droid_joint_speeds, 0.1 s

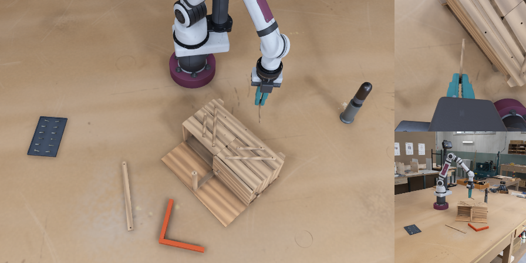R joints -34 15 121 -15 52 32, 268 178 150, 0 -2 -100, -19 -98 2, 5. Camera 879 -82 1090, -49 5 -87, 13 99 -1

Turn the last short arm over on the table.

[-0.30, 0.59, 0.01, 0.20, -0.71, 0.50, 0.94]
